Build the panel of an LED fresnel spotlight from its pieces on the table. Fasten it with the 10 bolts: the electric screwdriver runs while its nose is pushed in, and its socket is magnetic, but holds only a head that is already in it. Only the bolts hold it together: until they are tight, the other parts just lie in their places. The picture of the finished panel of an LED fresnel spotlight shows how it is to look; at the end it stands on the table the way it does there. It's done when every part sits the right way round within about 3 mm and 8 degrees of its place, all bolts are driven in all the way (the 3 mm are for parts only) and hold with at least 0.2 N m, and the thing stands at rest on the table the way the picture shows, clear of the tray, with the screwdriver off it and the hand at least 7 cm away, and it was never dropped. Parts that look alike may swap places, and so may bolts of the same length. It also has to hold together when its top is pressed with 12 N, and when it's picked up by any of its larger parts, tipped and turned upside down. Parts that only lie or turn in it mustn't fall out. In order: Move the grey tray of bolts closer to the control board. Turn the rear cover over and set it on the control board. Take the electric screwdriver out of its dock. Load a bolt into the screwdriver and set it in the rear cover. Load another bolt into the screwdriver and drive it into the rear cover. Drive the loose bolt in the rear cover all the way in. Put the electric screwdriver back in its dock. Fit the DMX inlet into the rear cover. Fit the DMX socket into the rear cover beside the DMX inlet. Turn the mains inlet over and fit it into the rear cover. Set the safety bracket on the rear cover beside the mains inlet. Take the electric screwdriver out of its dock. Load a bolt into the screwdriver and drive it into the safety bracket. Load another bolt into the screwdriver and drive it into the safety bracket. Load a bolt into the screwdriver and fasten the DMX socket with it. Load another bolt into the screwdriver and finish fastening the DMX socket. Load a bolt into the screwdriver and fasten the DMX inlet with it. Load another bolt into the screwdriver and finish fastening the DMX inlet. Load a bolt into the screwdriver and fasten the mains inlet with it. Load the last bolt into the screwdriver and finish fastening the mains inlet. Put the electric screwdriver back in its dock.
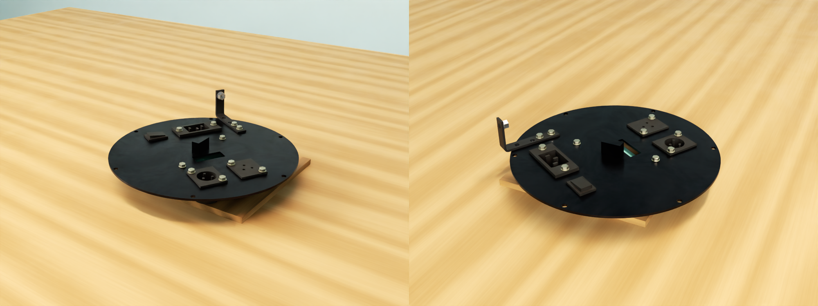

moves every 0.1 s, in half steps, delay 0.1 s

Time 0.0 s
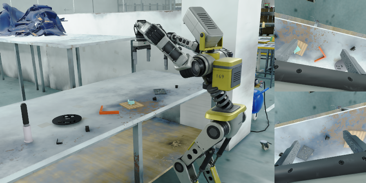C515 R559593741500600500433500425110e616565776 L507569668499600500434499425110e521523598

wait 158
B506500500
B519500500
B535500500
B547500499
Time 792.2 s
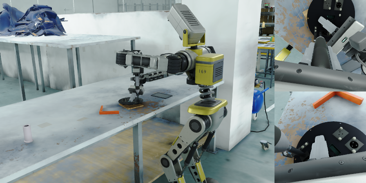C515 R485650731459558429413500550000e577602774 L499621732501600501514499599030e478561662

L500494500
L500488500
L500482500
L500476500
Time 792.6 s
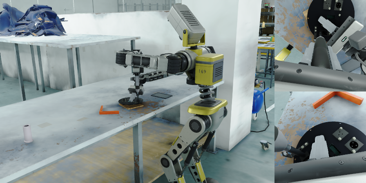C515 R485650731459557429413500550000e577602774 L499620732501600501514499599030e478561662

L500482500
L498486500
L498486498
L495484491500498500500
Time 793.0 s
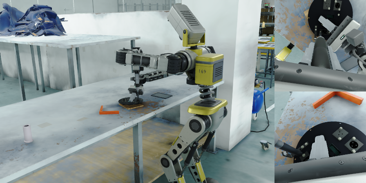C515 R485650731459558429413500550000e577602774 L499616732501600501514499599030e478559662

R500500500 L484476478500492500500
R498494502502500500500 L472470464500486500500
R495478505506498499500 L460468447500482500500
R489460511514494498540 L452472432500478500500
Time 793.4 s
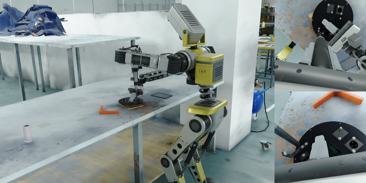C515 R484649731460558430413500550000e577600775 L494610726501600501507499600030e476556653

R482438518529490497540 L443474423500472500500
R477426521543484495540 L439474418500472500500
R477422523557476493540 L439474416498472500500
R482426518564470487540 L441472417498472500500
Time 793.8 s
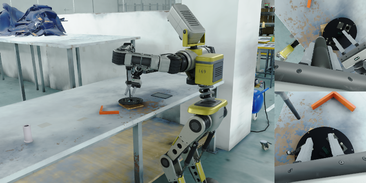C515 R480635735468576443409491540053e567583774 L482605709501600501486499599030e475556634

R497434510566466484540 L443474419500470500500
R514448500565464481530 L445476419500470500500
R525462491557466479500 L445474419500472502500
R528474485545472479500 L447474419498474502500e519498438
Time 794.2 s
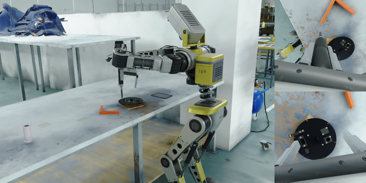C515 R481622737489597480401491510110e556564762 L469599690501600502465499594030e478557617

R526486485530480485500 L452476428498476500500
R520494488517488490500 L458480443500480500500
R509498495509494495500 L470484462500486500500
L483490476500490500500
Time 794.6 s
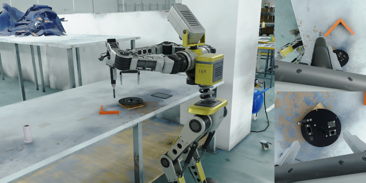C515 R485619734500600499400500496110e554560757 L460595677501600501451499587030e481557609

L493494489
R502500500
hold
hold
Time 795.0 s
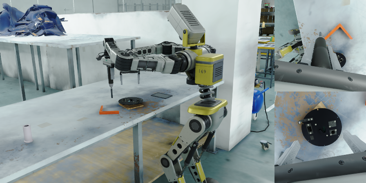C515 R486619734500600501400500495110e554560757 L458594674501600502447499585030e482557608

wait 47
B500500499
R502500502500502500500 L500498502 B500500496
R505500507 L499498510500502500500 B500500490
R508500515500504500500 L500498520500504500500 B500500482
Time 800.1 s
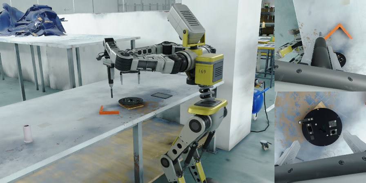C515 R486619735500600500400500497110e555560758 L458594675501600502448499585030e480557610

R512500522500506500500 L503498527500506500500 B500500475
R513500524500506500500 L505498529500506500500 B500500469
R516500520500506500500 L503498529500506500500 B500500463
R516500520500506500500 L503498527500506502500 B500500457
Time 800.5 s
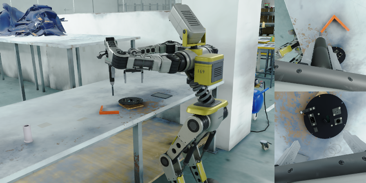C515 R495619748500600501400500509110e566559765 L459594692501600502459499591030e474556626

R516500520500506500500 L505498527500506502500 B500500451
R516500518500504500500 L507498525500506500500 B500500446
R514500516500504500500 L507498523500506500500 B500500441
R514500514500506500500 L508498521500504500500 B500500436
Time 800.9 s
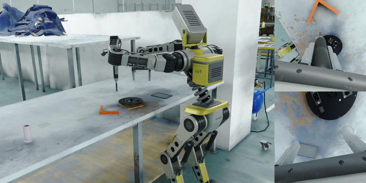C515 R509619763500600501403500525110e580559771 L464594714501600501475499597030e469555644

R517500512 L508496521500504500500 B500500432
R517500510500504500500 L510496517500504500500 B500500428
R513498508500504500500 L510498515 B500500425
R513498508500504500500 L509498513502502500500 B500500422
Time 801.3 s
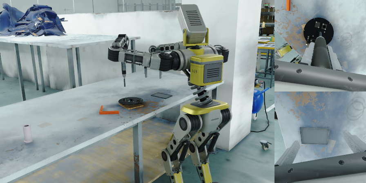C515 R533619781500600501412500548110e604559774 L478594744501600500499500600030e466555674

R511500505 L509498511502504500500 B500500420
R510500503500502500500 L507498509 B500500418
R508500501 L505498507500502500500 B500500417
R506500501 L506498503 B500500416
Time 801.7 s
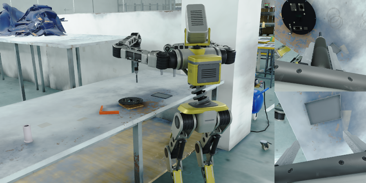C515 R563619793500600500428500569110e631558769 L501594772502600501525499597030e472554708

R504500500500502500500 L506498501 B500500416
B500500417
B500500418
L496498498 B500500419
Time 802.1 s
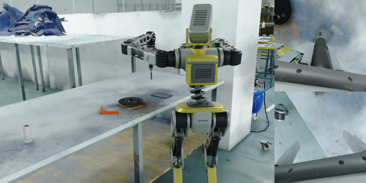C515 R600619797500600500451500587110e660558752 L534594795502600500552499585030e489554745

R496500500498498500500 L494498497 B500500421
R494500501 L492496497 B500500424
R490500501500498500500 L490496497500498500500 B500500427
R488498501 L488498497500496500500 B500500431
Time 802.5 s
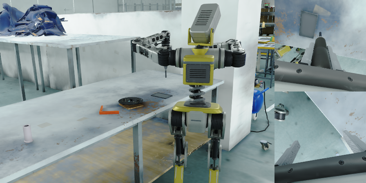C515 R625619794500600499470501595110e672559739 L560594805502600500569499573030e503554762

R488498503500496498500 L486498496 B500500435
R485500506 L482498498500496500500 B500500439
R483500506500496500500 L482498498500496500500 B500500444
R483500506500496500500 L480498498500496500500 B500500450
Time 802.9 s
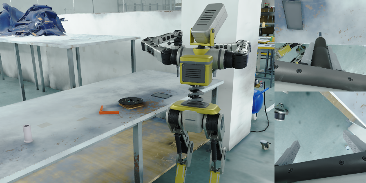C515 R648619785501600499489501599110e683559720 L586594809501600499581499558030e524555780

R483500508500496500500 L478498497502496500500 B500500456
R481500510500494500500 L476498499500494500500 B500500461
R480500512500494500500 L474498501500494500500 B500500467
R478500512500494500500 L474498501500496500500e477496491 B500500474
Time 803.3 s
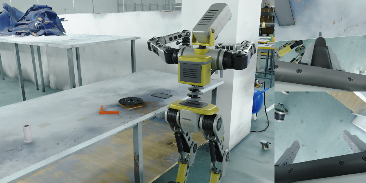C515 R658619779500600499499501600110e684559712 L599594809501600499586499550030e533556787

R478500512500494500500 L472498501500494500500 B500500481
R478498514500494500500 L472498501500494500500 B500500487
R478500514500494500500 L472500501500494500500 B500500493
R477500511500494500500 L474498501500494500500 B497500498
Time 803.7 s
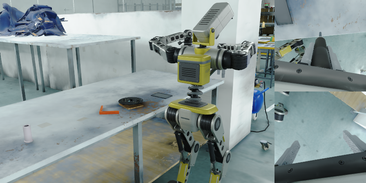C515 R659619779500600499499501600110e681560711 L601594809501600500587499549030e533556787

R481500510 L476498499 B488500501
R487498507502498500500 L482496498500496500500 B477500501
R490496501 L490494497 B467500500
L496496498 B458500500
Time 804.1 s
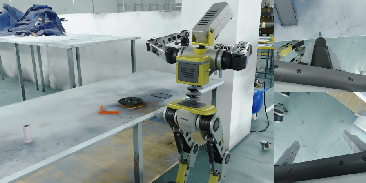C515 R653619777500600499497501600110e675560709 L593594806501600499585499552030e527557782

R500500500 B450500500
B443500500
B438500500
B435500500
